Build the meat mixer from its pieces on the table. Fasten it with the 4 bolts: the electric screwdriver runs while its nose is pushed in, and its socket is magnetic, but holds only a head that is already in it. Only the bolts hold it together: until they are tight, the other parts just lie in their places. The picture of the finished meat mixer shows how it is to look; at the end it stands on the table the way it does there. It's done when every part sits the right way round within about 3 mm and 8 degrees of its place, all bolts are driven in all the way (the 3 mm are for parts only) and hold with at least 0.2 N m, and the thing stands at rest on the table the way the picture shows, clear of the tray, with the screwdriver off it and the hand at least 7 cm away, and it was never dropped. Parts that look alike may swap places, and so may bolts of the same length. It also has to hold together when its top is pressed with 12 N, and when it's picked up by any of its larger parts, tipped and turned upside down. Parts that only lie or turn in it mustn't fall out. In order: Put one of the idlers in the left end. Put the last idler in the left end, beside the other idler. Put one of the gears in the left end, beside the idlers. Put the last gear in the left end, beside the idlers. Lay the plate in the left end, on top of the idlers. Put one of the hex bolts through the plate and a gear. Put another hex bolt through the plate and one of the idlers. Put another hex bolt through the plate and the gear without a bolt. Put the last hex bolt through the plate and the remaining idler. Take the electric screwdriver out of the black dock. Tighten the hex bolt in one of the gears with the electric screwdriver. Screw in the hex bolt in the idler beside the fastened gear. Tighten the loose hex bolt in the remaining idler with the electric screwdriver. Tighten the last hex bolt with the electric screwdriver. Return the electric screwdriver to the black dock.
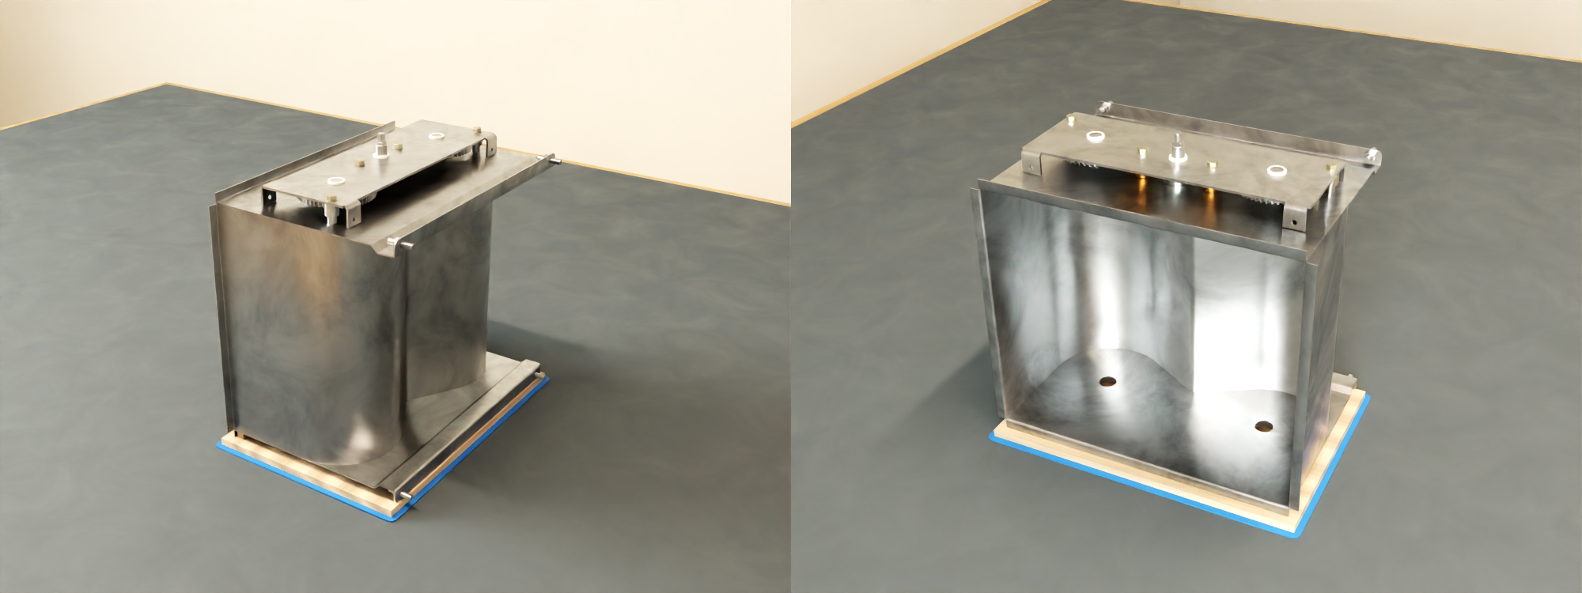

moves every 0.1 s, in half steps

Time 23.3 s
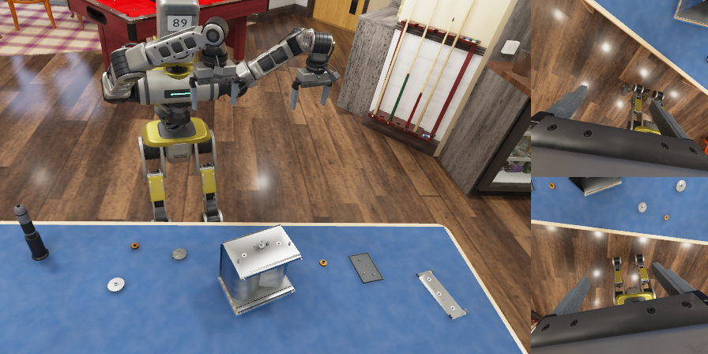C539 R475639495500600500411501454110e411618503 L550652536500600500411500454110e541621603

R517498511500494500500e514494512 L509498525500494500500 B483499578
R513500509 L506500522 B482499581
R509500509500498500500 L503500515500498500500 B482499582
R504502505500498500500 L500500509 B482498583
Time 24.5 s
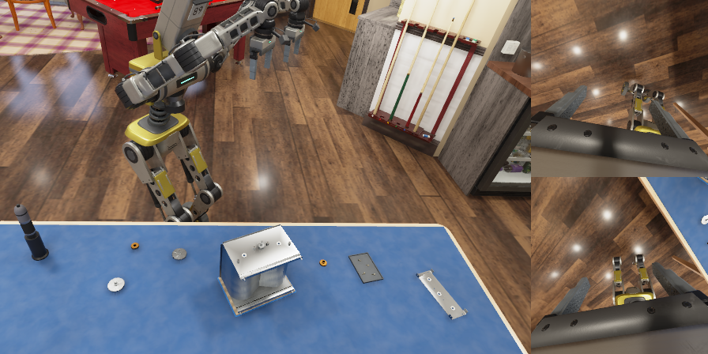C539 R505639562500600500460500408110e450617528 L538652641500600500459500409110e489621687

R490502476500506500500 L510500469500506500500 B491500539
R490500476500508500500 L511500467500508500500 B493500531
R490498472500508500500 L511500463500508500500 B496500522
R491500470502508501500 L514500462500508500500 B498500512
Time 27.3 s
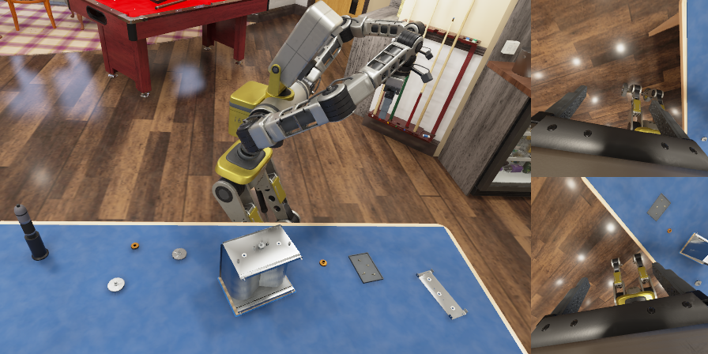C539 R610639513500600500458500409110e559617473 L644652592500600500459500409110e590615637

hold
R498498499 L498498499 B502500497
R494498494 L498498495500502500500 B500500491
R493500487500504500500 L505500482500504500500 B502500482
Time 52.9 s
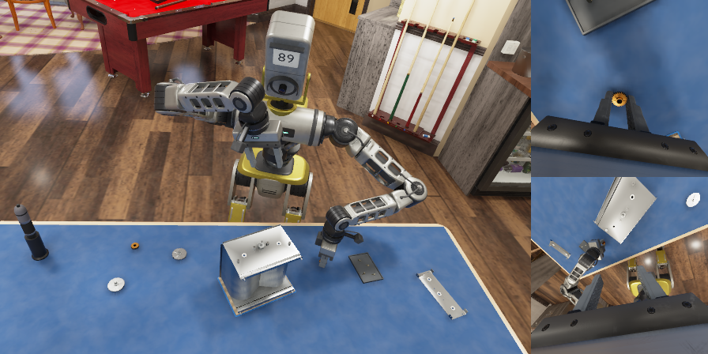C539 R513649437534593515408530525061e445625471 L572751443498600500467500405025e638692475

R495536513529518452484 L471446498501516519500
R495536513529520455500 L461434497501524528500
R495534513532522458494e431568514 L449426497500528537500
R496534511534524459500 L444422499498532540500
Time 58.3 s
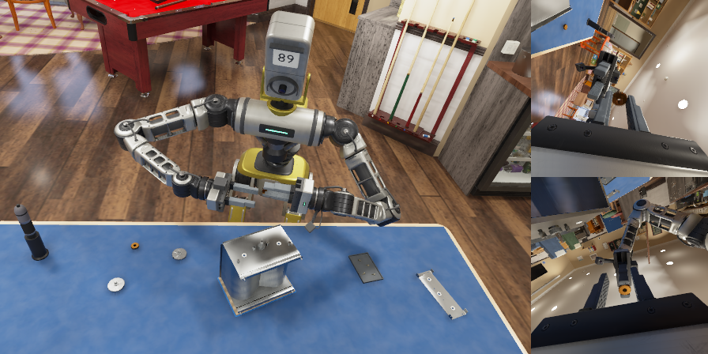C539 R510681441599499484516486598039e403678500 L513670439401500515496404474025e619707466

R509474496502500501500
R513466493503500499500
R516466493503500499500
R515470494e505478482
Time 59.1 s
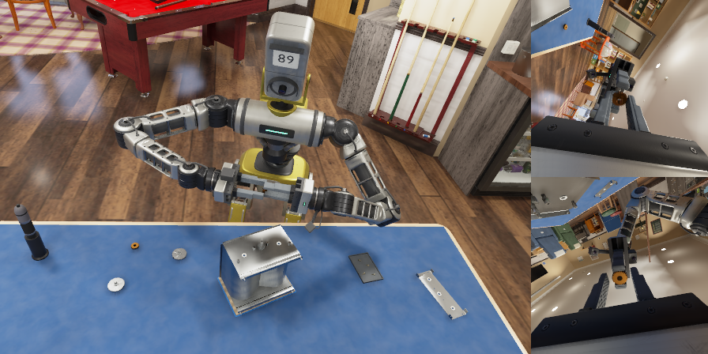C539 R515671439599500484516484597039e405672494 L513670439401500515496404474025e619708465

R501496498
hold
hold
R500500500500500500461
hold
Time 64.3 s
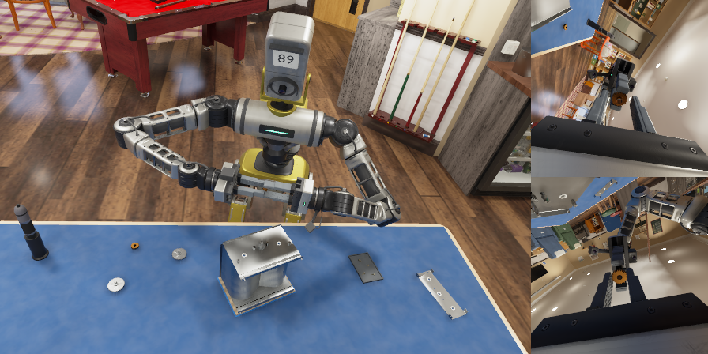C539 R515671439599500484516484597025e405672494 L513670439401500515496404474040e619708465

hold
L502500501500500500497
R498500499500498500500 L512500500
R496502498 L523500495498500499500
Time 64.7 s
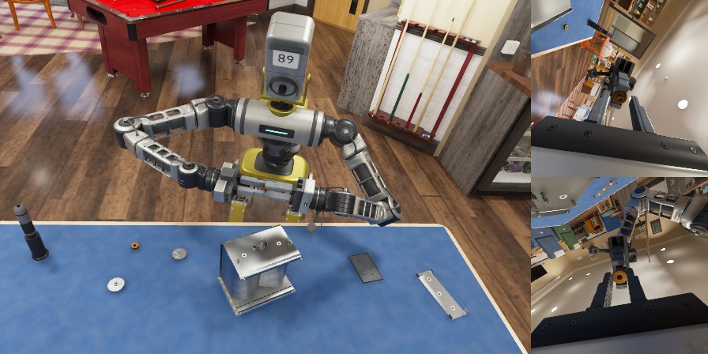C539 R514671439599500485515484598025e405672494 L515670439401500515496404474037e619708466

R496508495497494505500 L537502491497502494500e524482511
R492516489496488511500 L550508488495506484500
R493524483491478520500 L558512486492510473500
R495534479488470530500 L562516482488514464500
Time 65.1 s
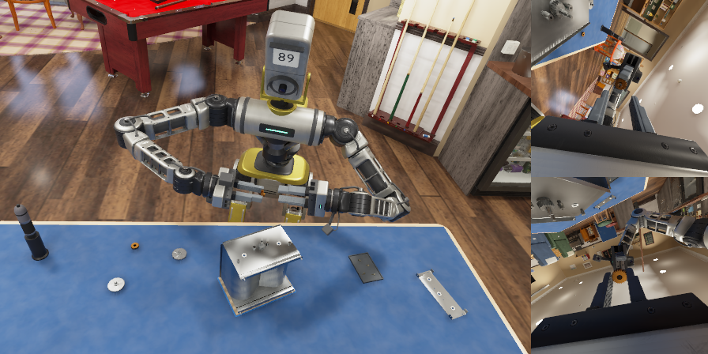C539 R513675436599510496505490599025e407669491 L526672436403515520481404479037e625702467

R496536477486466538500 L563518480487514457500
R499536477486466542500 L561520481487512449500
R501536478486470547500 L560520478487508445500
R501536478485474549500 L561520476487504445500
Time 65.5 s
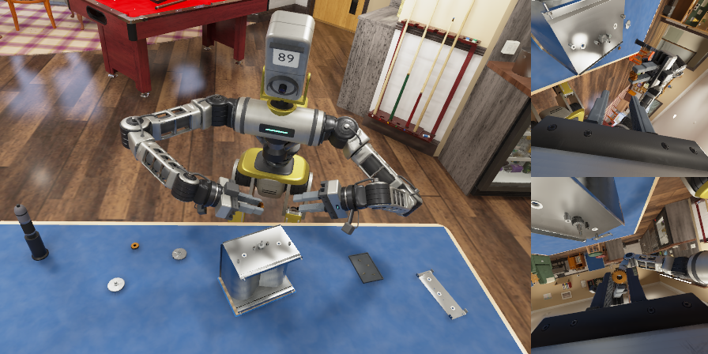C539 R513682431590541517483498598025e416661479 L539676432417551524446416491037e628689461

R500536479484476550500 L564522476487500445500
R500536479485478553500 L564522476489496446500
R499534477485482553500 L565520474489492446500
R497534476483486552500e564440471 L566518472489488446500
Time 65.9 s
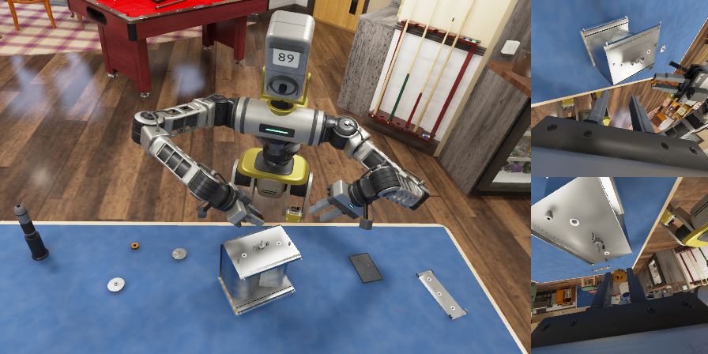C539 R513690427564573522468500595025e428650470 L553681426443581515418443494037e628678457

R495532477482488554500 L564520471490484447500e504452493
R492530477481492556500 L566522472492482448500e510444499
R494528478479494555500 L566522472493478451500e511444504
R494528478478496552500 L563522473494474453500e507452504
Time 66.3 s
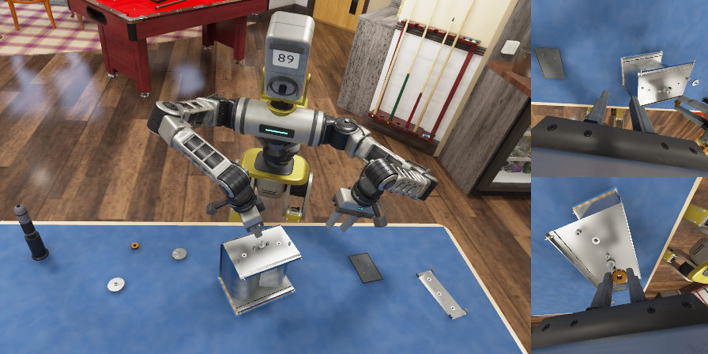C539 R511696422529595513462499593025e442638465 L566685420476597505404477483037e630668457

R495526479478498548500e565464490 L556524476494474458500e505458503
R496530482481500542500 L550530480497478464500e504472505
R496524486486502529500 L536524483497484476500
R499514490490502518500 L524516490499490486500e503488504
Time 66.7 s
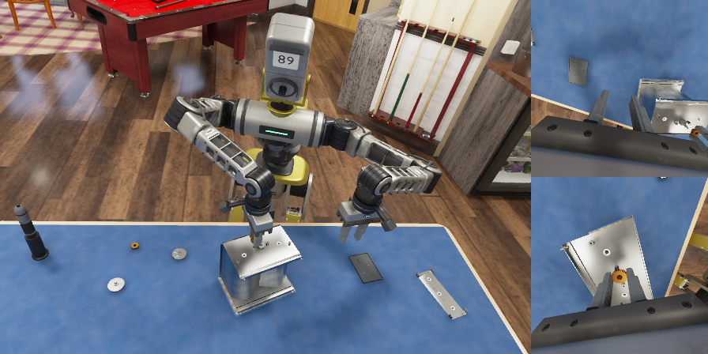C539 R510702418503600501463500593025e455633464 L576691416498600500405498469037e630661457

R500510496e514492496 L511510497499494493500
hold
R500502500500500500500
R499502502
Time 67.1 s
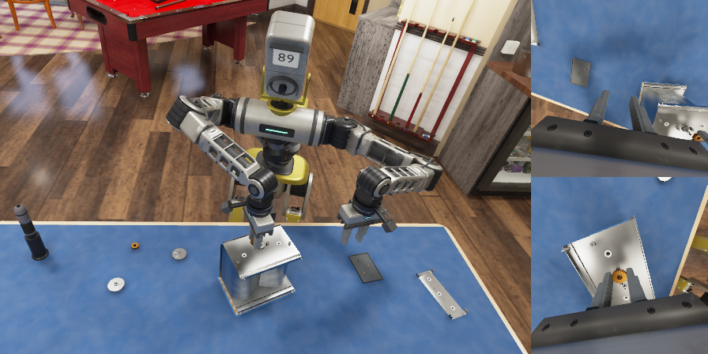C539 R511703418500600500463500593025e456632463 L577692416500600500406500467037e631659458

hold
hold
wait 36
R498504499504502493500
R497510496510504482500
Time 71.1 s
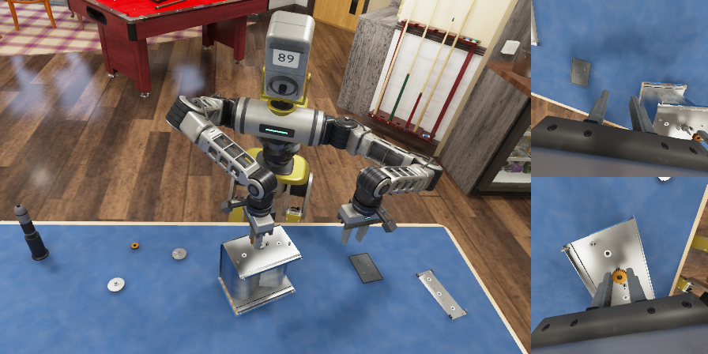C539 R510703418502600501464500593025e455633463 L577692416500600500406500467037e631659458

R497514494510506478500
R497512494509506480500
R499508497505502487500
R500506500
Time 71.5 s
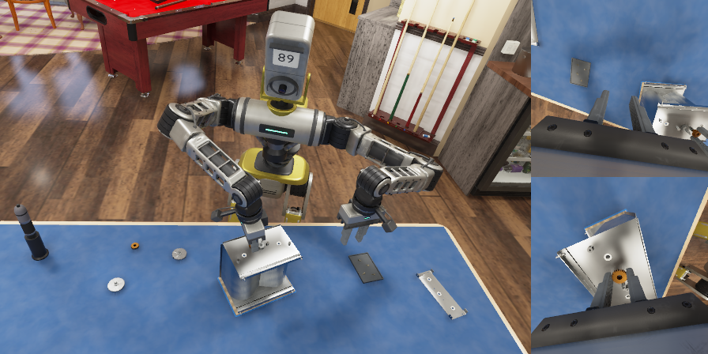C539 R510706417516598507467499594025e450638463 L577692416500600500406500467037e631659458

R502504501
hold
R502504501
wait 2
R504504502
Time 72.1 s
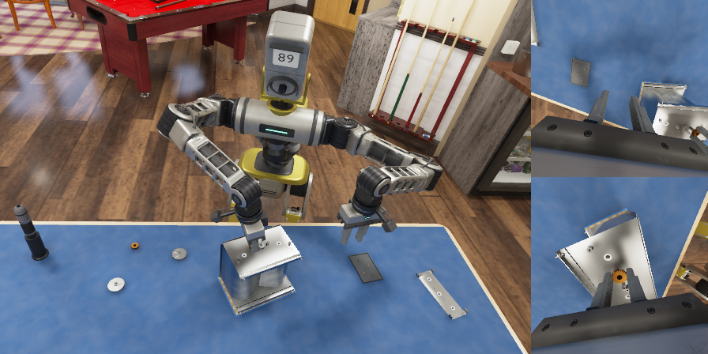C539 R510706417516598506467499594025e450638463 L577692416500600500406500467037e631659458

hold
hold
hold
R502502501499500502500
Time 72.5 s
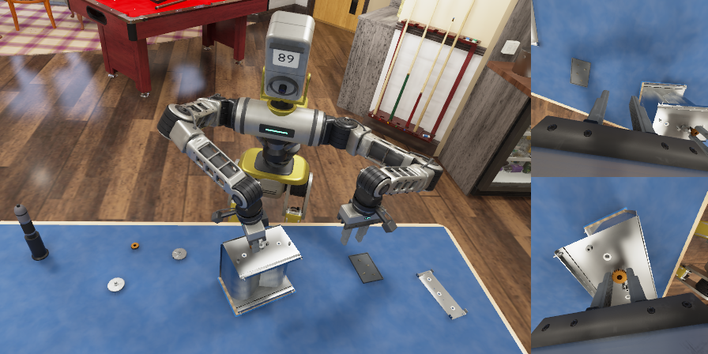C539 R510706417516598507466499594025e450638462 L577692416500600500406500467037e631659458

R501500503498500508500
R502500501495500513500
R500500500494500515500
R500500500492500514500
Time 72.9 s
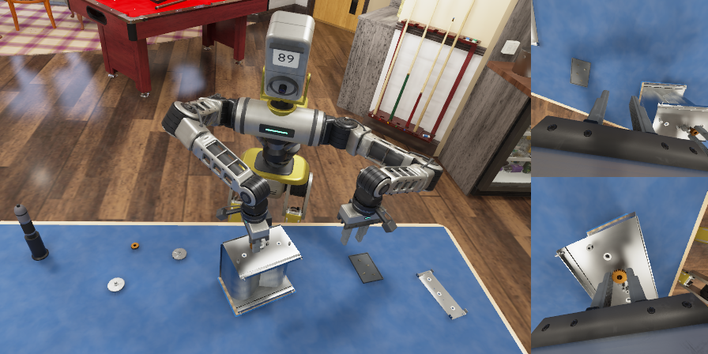C539 R511707417507600503467500594025e453636462 L577692416500600500406500467037e631659458

R500502500493500512500
R500502500496500511500
hold
hold
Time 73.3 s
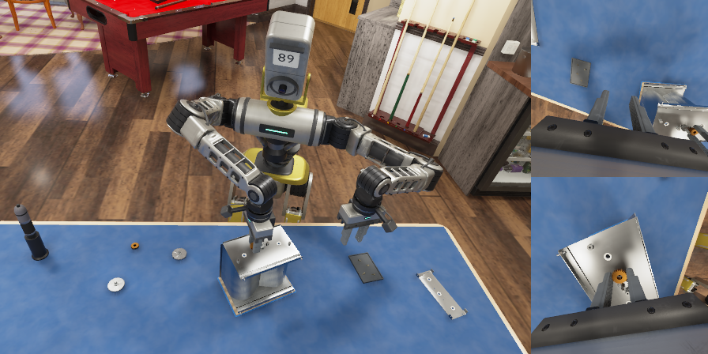C539 R511707417500600500466500594025e457634462 L577692416500600500406500467037e631659458

hold
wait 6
R498502499499500502500
R498504499498500504500
R500504500498502504500
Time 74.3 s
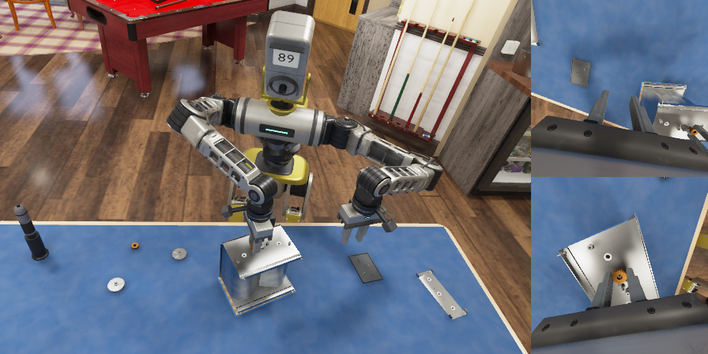C539 R511707417499600499467500594025e457634462 L577692416500600500406500467037e631659458

R500506500498502504500
R498504499498502504500
R498502499498502504500
R498502499498500504500
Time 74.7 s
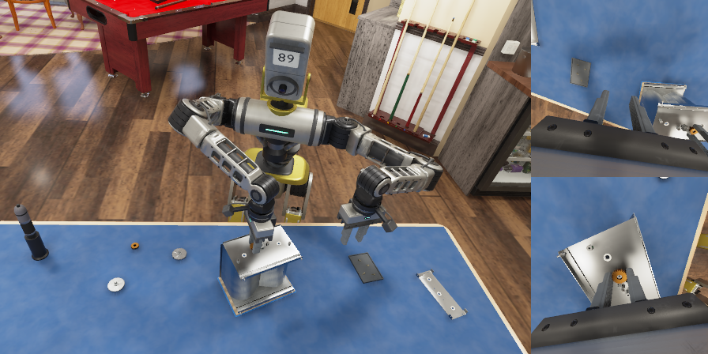C539 R511708417497600498468501595025e458634462 L577692416500600500406500467037e631659458

R498504499499498502500
R498504499501496503500
R498504499502496501500
hold
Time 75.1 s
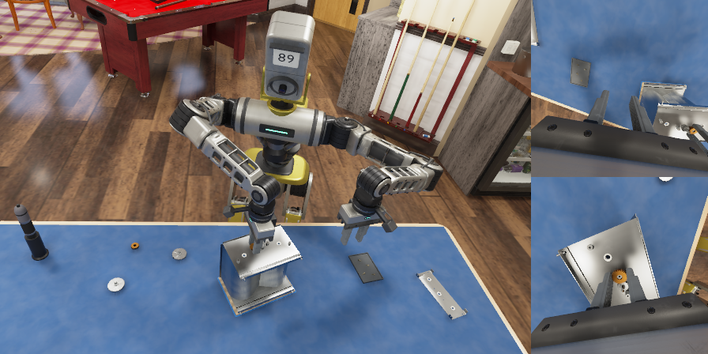C539 R511708417497600499465500594025e458634462 L577692416500600500406500467037e631659458

hold
R498502499
R498504499500502500500
R498506499501502498500
R500506500502502496500
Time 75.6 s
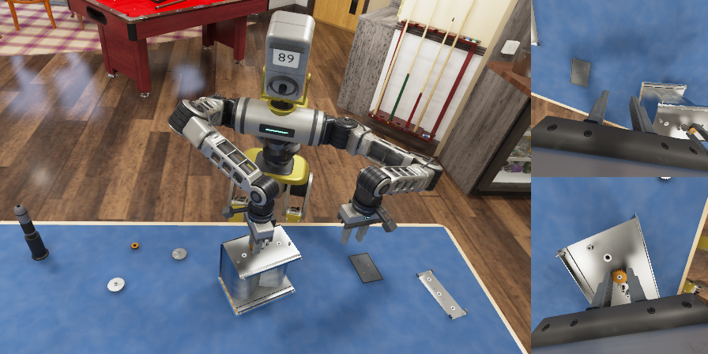C539 R511709417498600499466500594025e458634462 L577692416500600500406500467037e631659458

R500506500503502495500
hold
R500504500499500497500
hold
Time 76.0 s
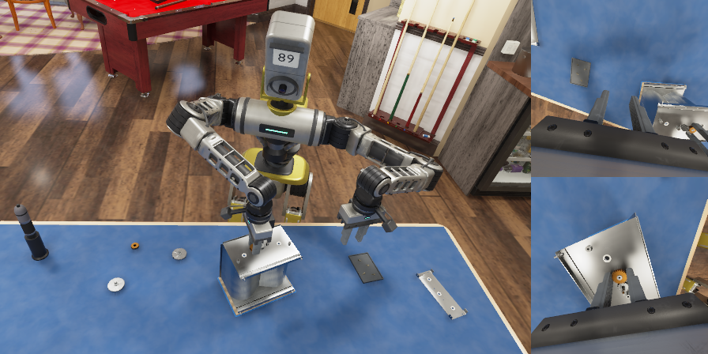C539 R510709417501600499467501594025e457635462 L577692416500600500406500467037e631659458

hold
R500502500502500501515
R500502500500500500508
R500502500
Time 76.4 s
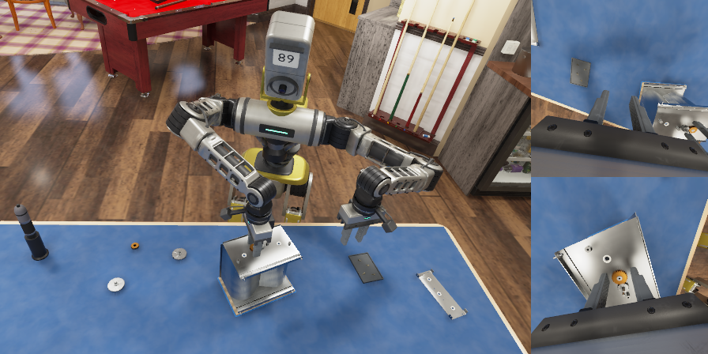C539 R510709417501600500467500594033e457635462 L577692416500600500406500467037e631659458

hold
hold
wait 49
R500498500
R500492500
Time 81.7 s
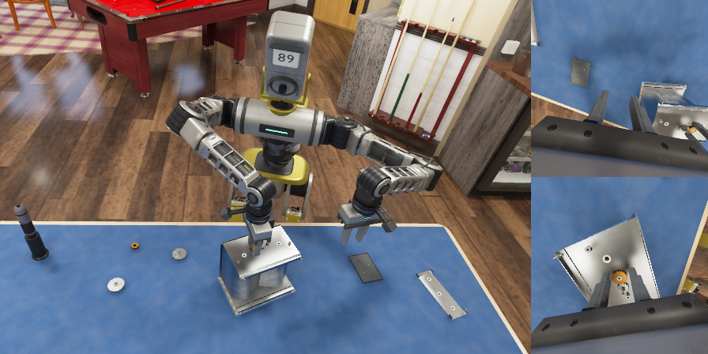C539 R510709417501600500467501594033e456635462 L577692416500600500406500467037e631659458

R495482502
R481470506500502500500
R461464513502504501500
R439466519502510501500e450470529
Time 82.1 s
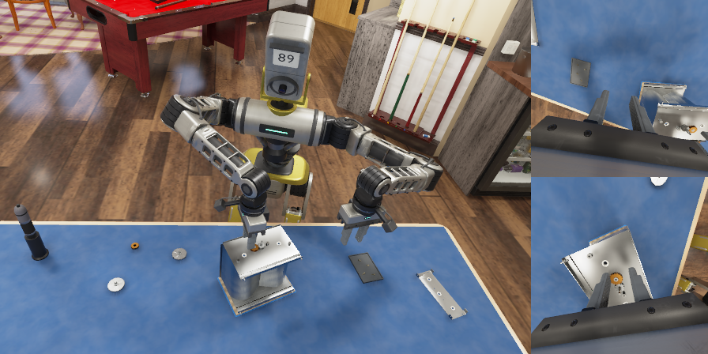C539 R505703419500600500469500595033e452632464 L577692416500600500406500467037e631659458

R422476526500514500505
R408494530500516500500
R401510530500518500500
R400520529502520501500
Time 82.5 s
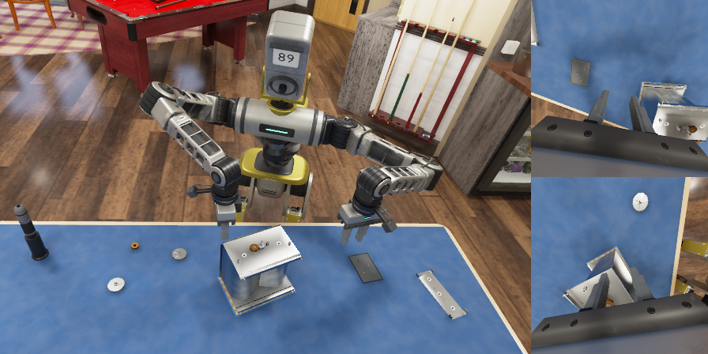C539 R485702425501600499481501598038e436629473 L577692416500600500406500467037e631659458

R401524530502520501500e431504547
R403528531502520501500
R406530530500518500503e426532548
R407534529500518500500e425548550 Le498506499
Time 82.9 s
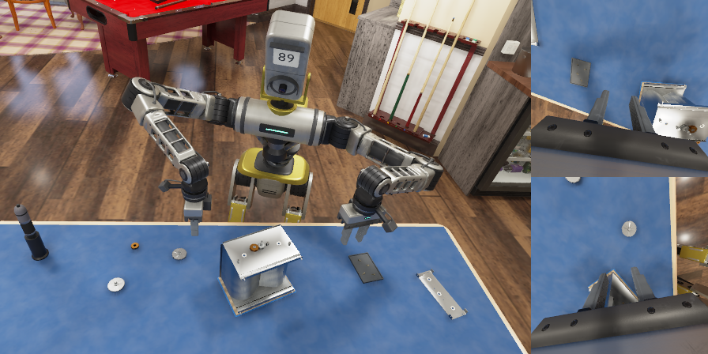C539 R464708432501600500495500600041e421632483 L577692416500600500406500467037e631659458

R406538530502520501496e430554553
R407540529502520501500
R407540529500520500500e445552559
R407542529500520500500
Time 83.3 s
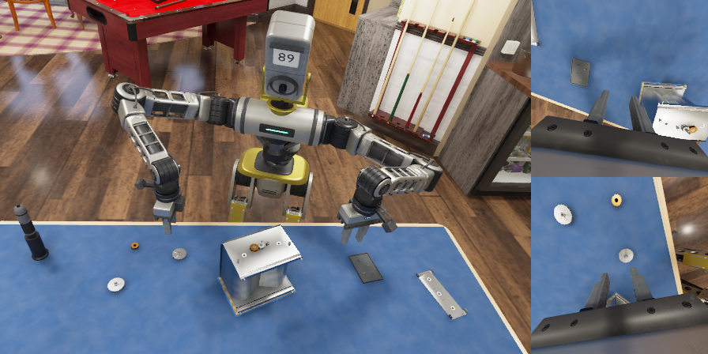C539 R444717438501600500510500599037e407643495 L577692416500600500406500467037e631660458

R409544528500518500500e458554559
R409548528501518503500
R409552528501520503500
R412554527500520500500e479542550
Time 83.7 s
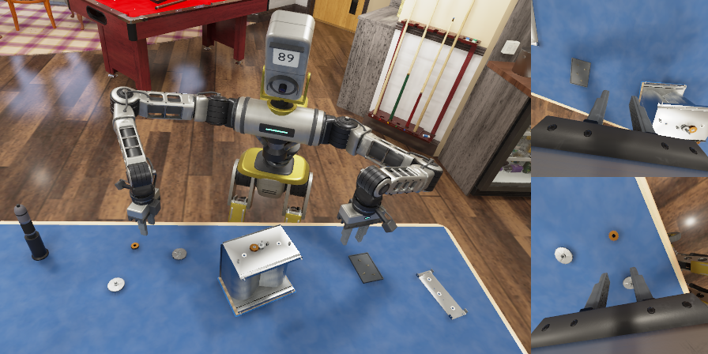C539 R425727444500600500524500597037e400653507 L577692416500600500406500467037e631660458

R415556526500520500500
R418562525500520500500
R428564522500516500500
R441564520499514502500
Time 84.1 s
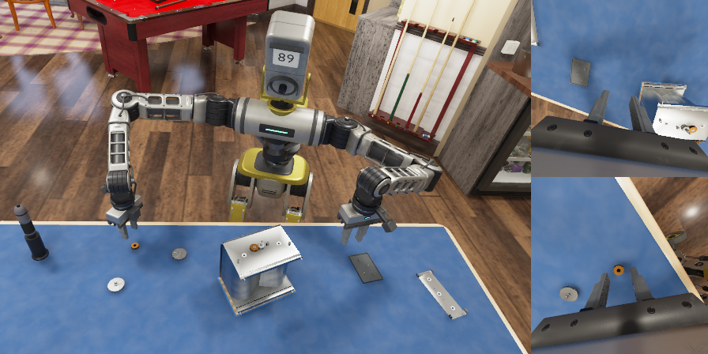C539 R409741449501600500537499593037e397660515 L577692416500600500406500467037e631660458

R456554514499512502500
R473540508
R486524504500502500500e500514500
R497512501
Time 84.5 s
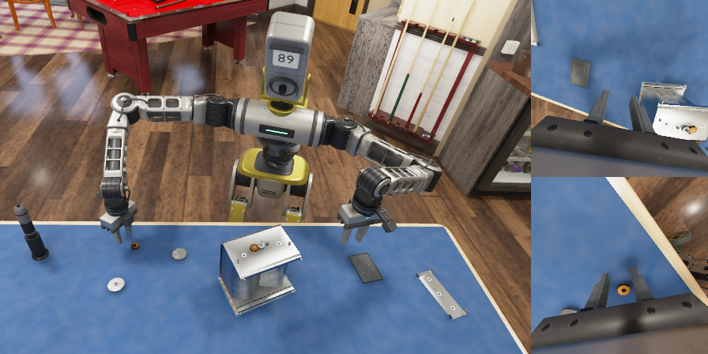C539 R403748451501600500541500591037e397663516 L577692416500600500406500467037e631660458

R500502500
hold
hold
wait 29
R504500497500502500500
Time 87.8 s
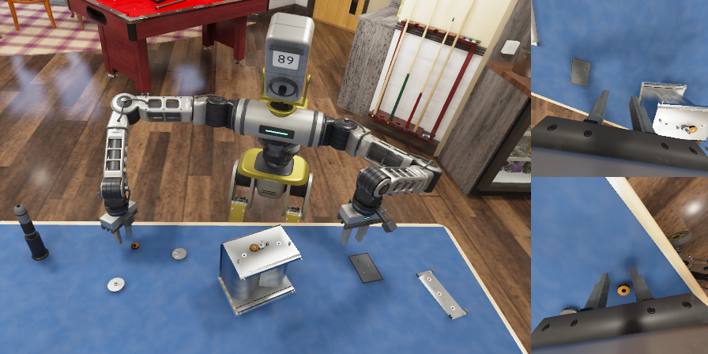C539 R403748451501600500541500591037e397663516 L577692416500600500406500467037e631661458

R510500494500506500500
R521502491500508500500
R530504487500510500500
R531508485500510500500
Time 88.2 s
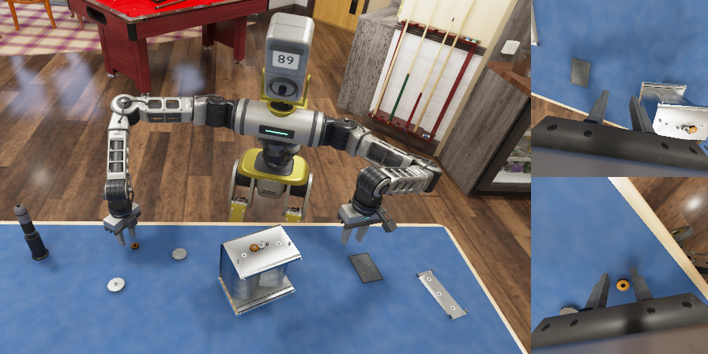C539 R407749449501600500546500589037e397663514 L577692416500600500406500467037e631661458

R526512487500508500500
R519516490
R512518495
R506514497
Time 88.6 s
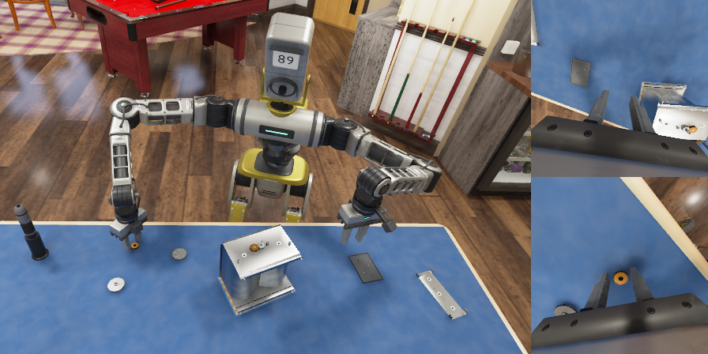C539 R412752447501600500549500587037e398664510 L577692416500600500406500467037e631661458

R503510499e501510498
R500506500
hold
hold
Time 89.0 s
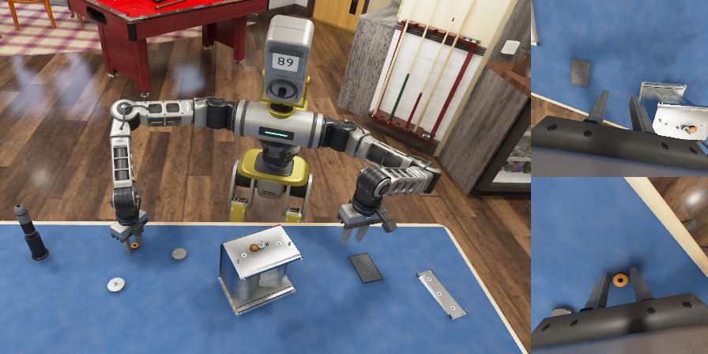C539 R412753447501600500549500587037e398665509 L577692416500600500406500467037e630662457

R500500500500500500490
L500502500
hold
hold
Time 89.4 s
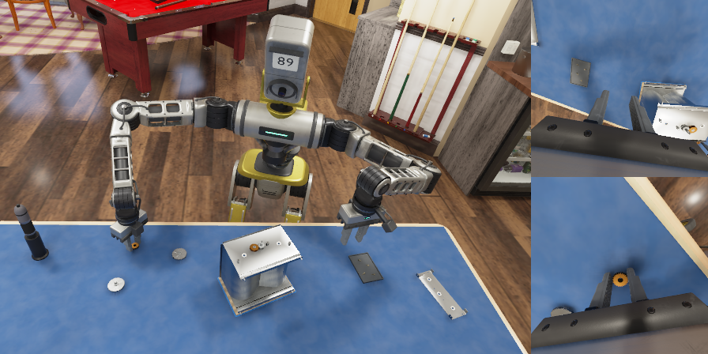C539 R412753447501600500549500587027e398665509 L577692416500600500406500467037e630662457

R500500500500500500473
hold
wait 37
R504496500 L496496500499502502500
R509486500501500498500 L489490503500502504500
